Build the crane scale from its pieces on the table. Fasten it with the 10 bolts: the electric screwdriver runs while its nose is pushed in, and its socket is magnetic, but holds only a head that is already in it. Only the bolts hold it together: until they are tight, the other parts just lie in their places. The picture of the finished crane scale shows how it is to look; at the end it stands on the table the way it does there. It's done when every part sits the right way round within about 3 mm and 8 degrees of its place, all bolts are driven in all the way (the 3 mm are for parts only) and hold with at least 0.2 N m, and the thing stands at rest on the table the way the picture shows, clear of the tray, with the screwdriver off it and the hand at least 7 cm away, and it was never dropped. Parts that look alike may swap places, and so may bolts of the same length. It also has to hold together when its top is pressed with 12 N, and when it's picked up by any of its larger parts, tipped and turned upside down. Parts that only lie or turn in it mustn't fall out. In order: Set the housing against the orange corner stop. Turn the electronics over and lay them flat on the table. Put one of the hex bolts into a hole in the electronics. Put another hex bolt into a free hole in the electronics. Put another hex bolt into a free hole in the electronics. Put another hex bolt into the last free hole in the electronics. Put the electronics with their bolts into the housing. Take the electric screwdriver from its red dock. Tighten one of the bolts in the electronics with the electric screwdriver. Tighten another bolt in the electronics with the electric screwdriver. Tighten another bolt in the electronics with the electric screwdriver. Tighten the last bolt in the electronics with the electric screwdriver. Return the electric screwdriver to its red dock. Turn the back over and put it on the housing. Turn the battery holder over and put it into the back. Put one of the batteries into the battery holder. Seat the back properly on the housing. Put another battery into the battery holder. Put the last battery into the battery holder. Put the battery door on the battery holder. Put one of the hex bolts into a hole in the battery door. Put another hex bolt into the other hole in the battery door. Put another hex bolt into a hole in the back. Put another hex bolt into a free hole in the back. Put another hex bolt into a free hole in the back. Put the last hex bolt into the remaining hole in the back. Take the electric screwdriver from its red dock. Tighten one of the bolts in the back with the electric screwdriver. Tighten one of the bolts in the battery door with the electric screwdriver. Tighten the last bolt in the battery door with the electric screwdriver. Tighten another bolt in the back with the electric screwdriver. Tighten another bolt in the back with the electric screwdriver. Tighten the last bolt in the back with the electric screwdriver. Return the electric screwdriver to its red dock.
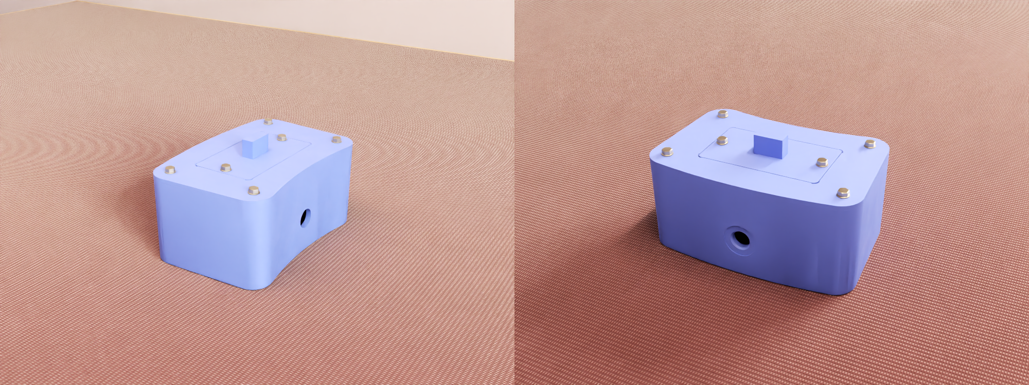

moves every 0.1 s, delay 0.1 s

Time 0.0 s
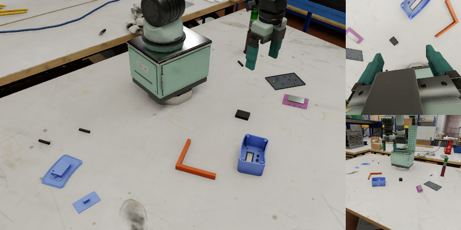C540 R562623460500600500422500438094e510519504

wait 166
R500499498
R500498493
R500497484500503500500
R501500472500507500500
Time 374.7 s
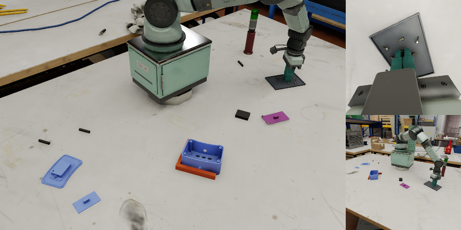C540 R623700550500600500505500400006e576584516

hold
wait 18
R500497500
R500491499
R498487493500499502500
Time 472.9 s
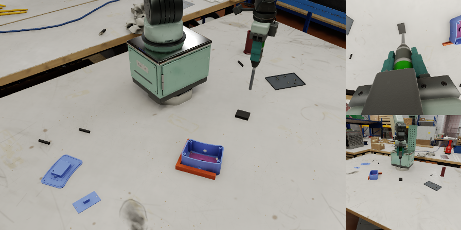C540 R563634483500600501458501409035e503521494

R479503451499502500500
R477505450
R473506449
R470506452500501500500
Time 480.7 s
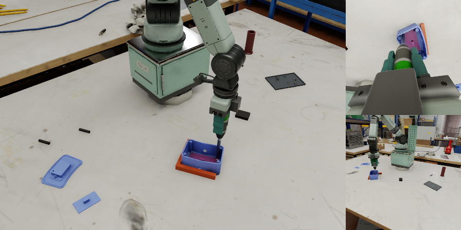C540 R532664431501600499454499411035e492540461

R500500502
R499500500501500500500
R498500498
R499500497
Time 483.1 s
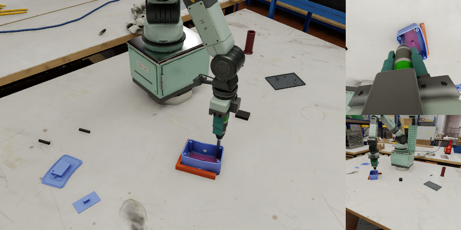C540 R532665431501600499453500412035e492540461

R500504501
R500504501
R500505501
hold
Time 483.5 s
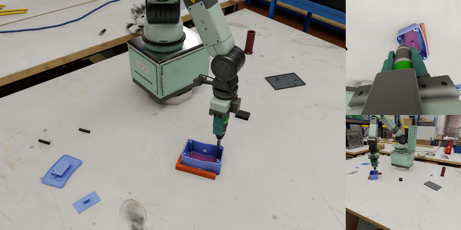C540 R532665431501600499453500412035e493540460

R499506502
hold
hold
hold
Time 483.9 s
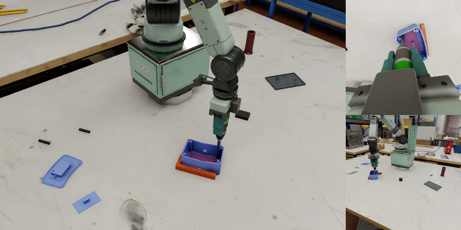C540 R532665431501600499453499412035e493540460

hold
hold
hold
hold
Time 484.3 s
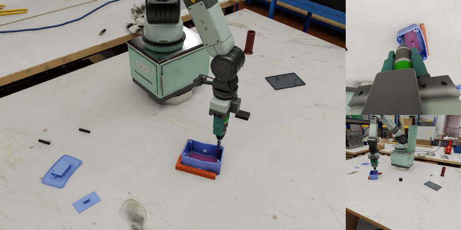C540 R532665431501600499453499412035e493540460

hold
hold
R499504502
R499499502
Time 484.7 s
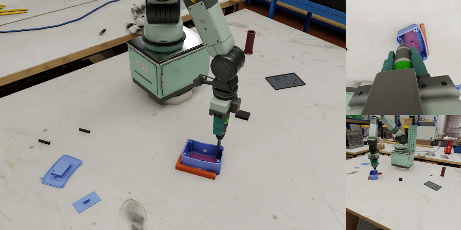C540 R532665431501600499453499412035e493540460

R499495502
R499494502
R500494499
R501494495
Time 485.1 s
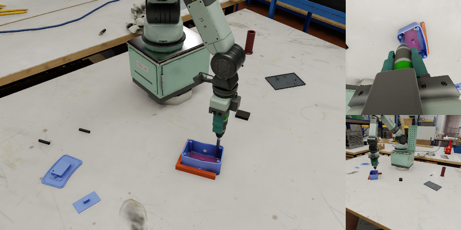C540 R531663432500600500454500411035e492539461

R500496493
R500497494e495503497
R500498496
hold
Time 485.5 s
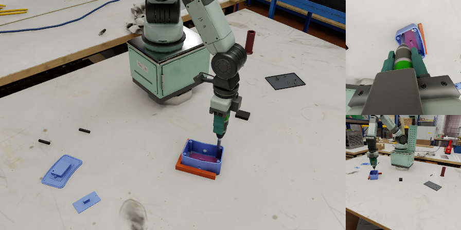C540 R532662429501600500454500411035e490540461

hold
hold
hold
hold
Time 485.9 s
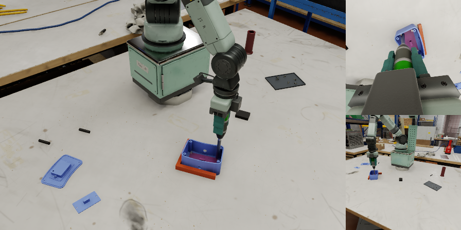C540 R532662429501600500454500411035e490540460

hold
hold
hold
hold
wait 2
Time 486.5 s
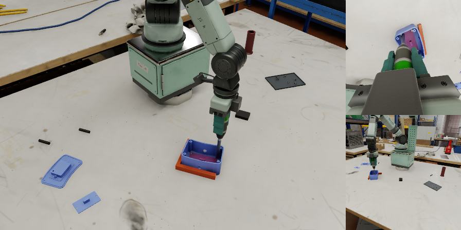C540 R532662429501600500454500411035e490540461

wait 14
R500499502
R500500505
R501502505
R501504504
R501504503
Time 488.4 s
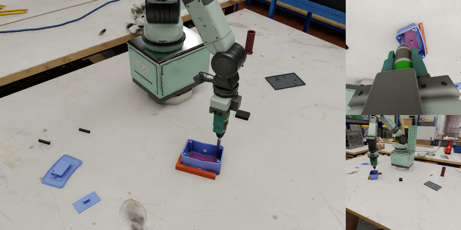C540 R532662430501600500454500411035e491540461

R501503501
hold
hold
hold
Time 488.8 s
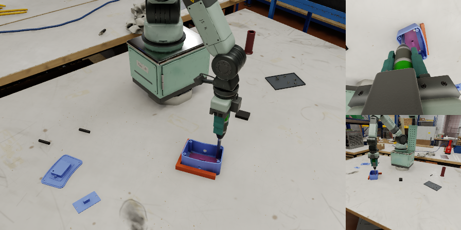C540 R532664431501600500453500411035e492540460

hold
hold
hold
hold
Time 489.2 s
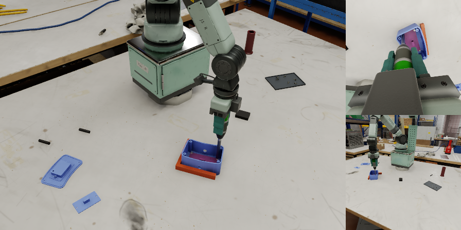C540 R532664431501600500454500411035e492540460

R500500500
R499501501
R499502501
R498504501
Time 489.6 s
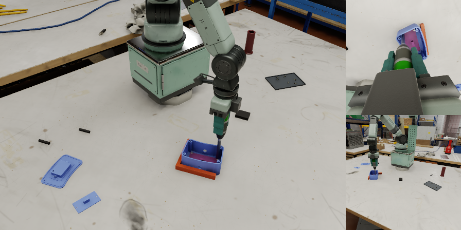C540 R532664431501600499454500411035e492540460

R499506501
R499505501
R499504501
R499504501
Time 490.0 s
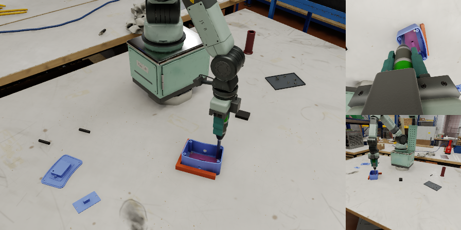C540 R532665431501600499454499411035e492541460

hold
R499505502
R499505501
hold
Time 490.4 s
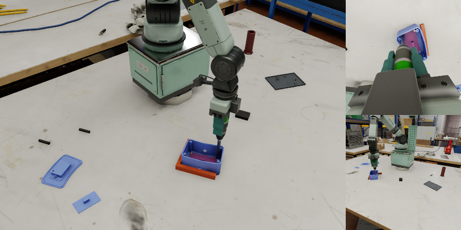C540 R532665431501600499454499411035e492541460

R500506501
hold
hold
hold
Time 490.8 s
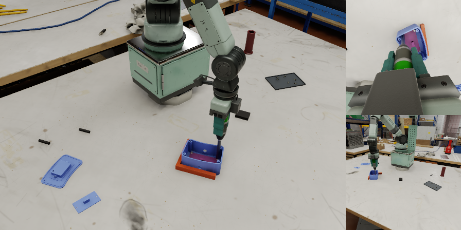C540 R532665431500600499454499411035e492541460

hold
hold
hold
hold
hold
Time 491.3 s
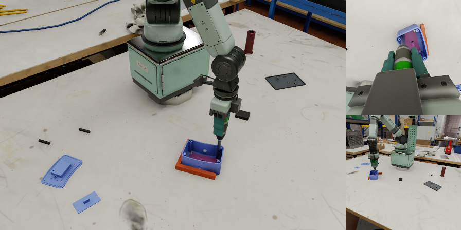C540 R532665431501600499454499411035e492541460

R499503501
R499501501
R499500501
R499500501
R499500501
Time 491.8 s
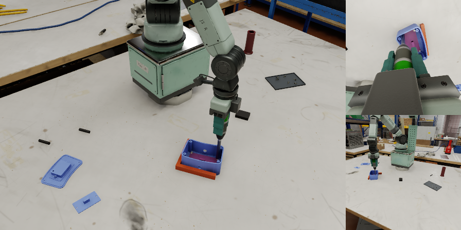C540 R532664431501600499454499411035e492540460

R499499502
R499499503
R499500503
R499500500
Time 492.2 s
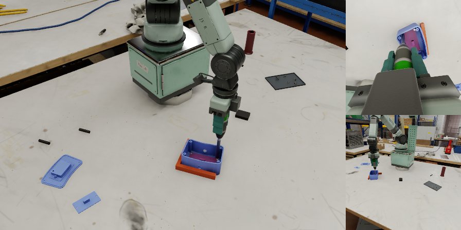C540 R532664431501600499454499411035e492540461

R499500498
R500500498
R501500499
R502500500
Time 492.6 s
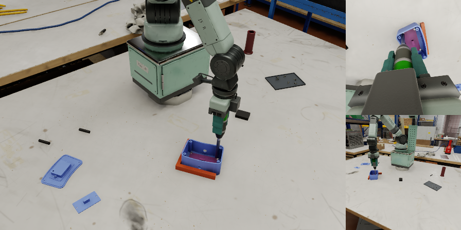C540 R531664431501600500454500411035e491540461

R501500501
R500500502
R499499502
R499499501
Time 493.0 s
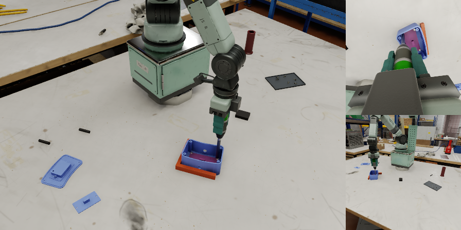C540 R532664431500600499454499411035e492540461

R499499499
R500499498
R501499498
hold
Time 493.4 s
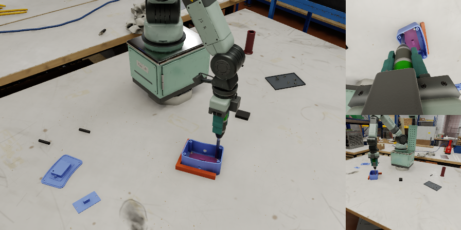C540 R531664431501600500454500411035e491540461

R501498501
R501499501
R501501500
R500502500
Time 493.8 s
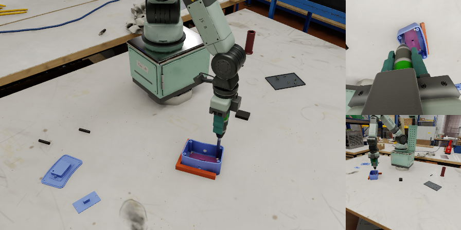C540 R532664431501600500454500411035e492540461

R499503500
R499504501
R499505501
R499505501
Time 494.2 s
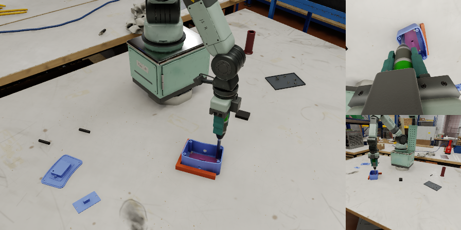C540 R532664431501600499454499411035e492540461

hold
hold
R499504502
hold
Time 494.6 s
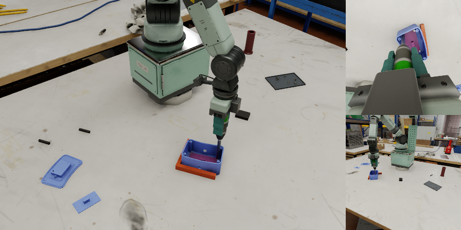C540 R532665431501600499454499411035e492540460

R499504502
R499505502
hold
hold
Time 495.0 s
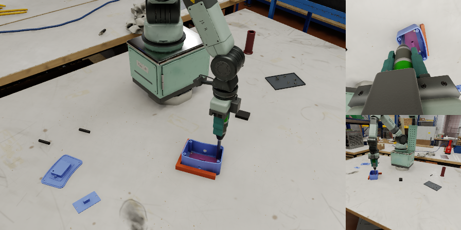C540 R532665431501600498454499411035e492540460

hold
hold
hold
hold
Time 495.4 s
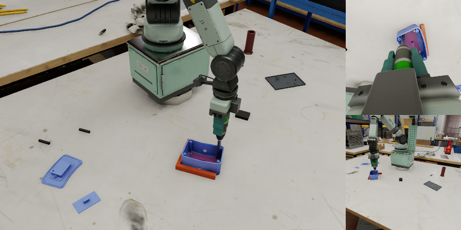C540 R532665431501600498454499411035e492540460

hold
hold
R499505502
R499506501
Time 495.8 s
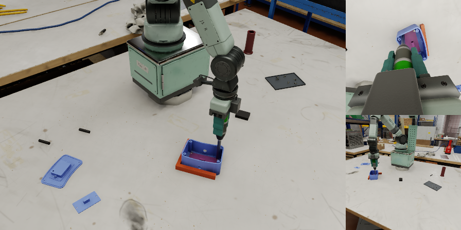C540 R532665431501600498454499411035e492540460

hold
R499506502
R499507502
hold
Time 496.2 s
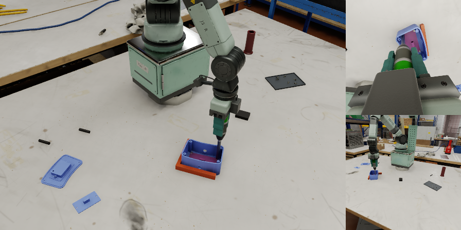C540 R532665431501600499454499411035e492541460

hold
R499508502
hold
hold
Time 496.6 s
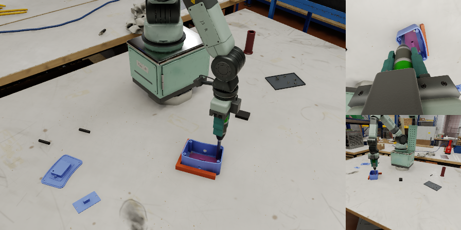C540 R532665431501600499454499411035e492541460

R499509502
R499509503
hold
hold
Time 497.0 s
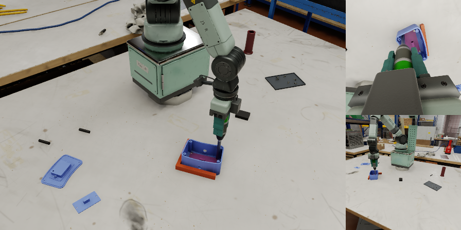C540 R532665431501600499454499411035e493541460

hold
R499510502
hold
hold
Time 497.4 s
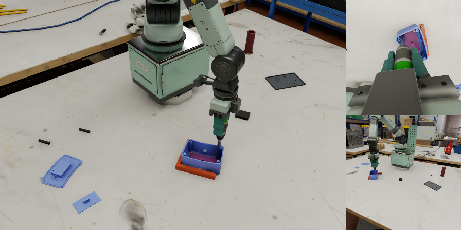C540 R532665431501600499454499411035e493541460

R499511501
hold
R498511502
hold
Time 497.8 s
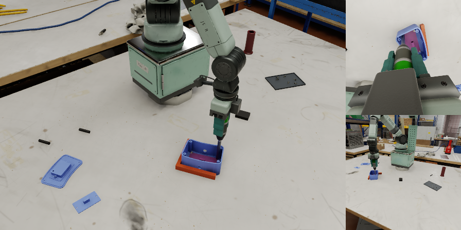C540 R532665431500600499454500411035e493541460

R498512502
hold
R499512503
hold
hold
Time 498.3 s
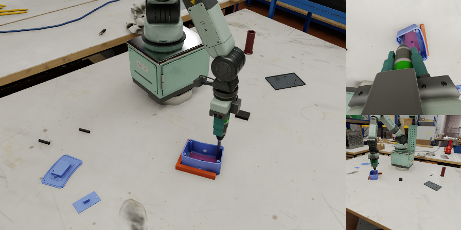C540 R532665431501600499454499411035e492541460

R498512502
hold
hold
hold
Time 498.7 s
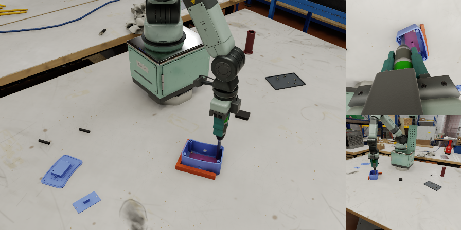C540 R532665431501600499454499411035e492541460

hold
R499512502
R499513502
hold
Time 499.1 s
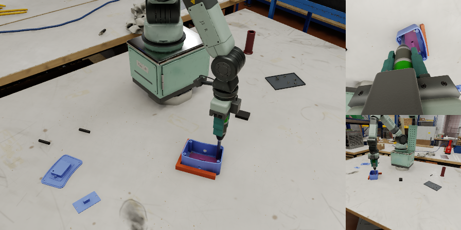C540 R532665431501600499454499411035e492541460

hold
hold
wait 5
R499509502
R499504502
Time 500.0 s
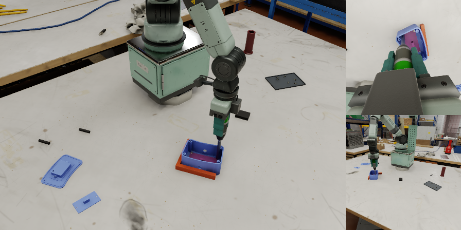C540 R532665431501600499454499411035e493541460

R498500502
R498498501
R499499501
hold
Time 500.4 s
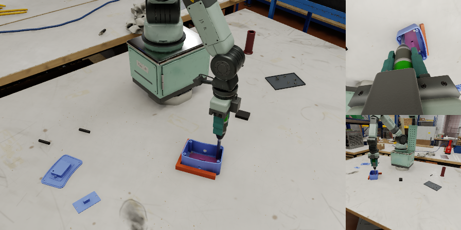C540 R532664431501600499454500411035e492540461

hold
R499500502
hold
R500500501
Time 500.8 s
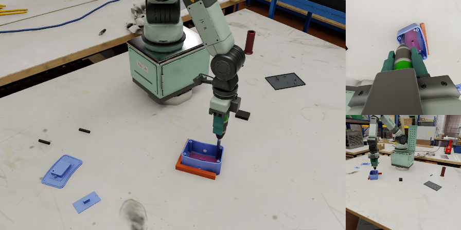C540 R532664431501600500454500411035e492540461

hold
R499500501
hold
hold
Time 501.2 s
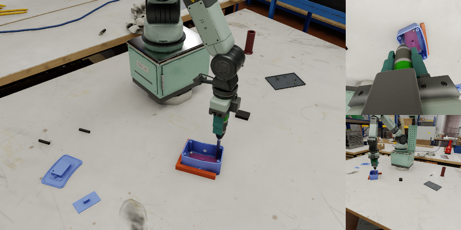C540 R532664431501600499454500411035e492540461

R499500500
R500500499
hold
hold
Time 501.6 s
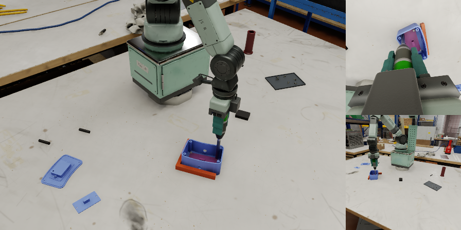C540 R532664431501600500454500411035e492540460

R500500500
R500501500
R500502500
R500504500
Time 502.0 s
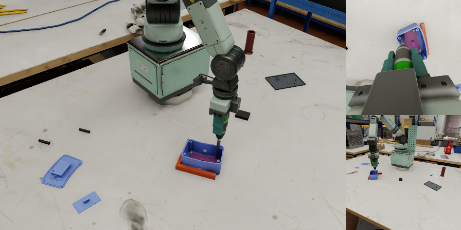C540 R532664431501600500454500411035e492540460

R500505501
R500505501
R500505501
hold
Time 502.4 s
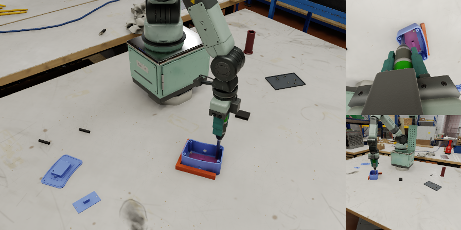C540 R532665431501600499453500412035e492541460

hold
hold
hold
hold
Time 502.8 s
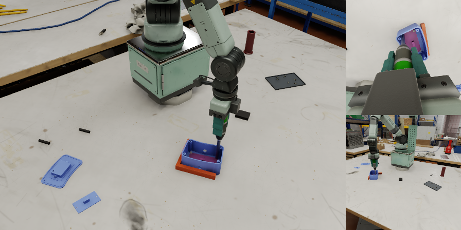C540 R532665431501600499453500412035e493541460

hold
hold
hold
hold
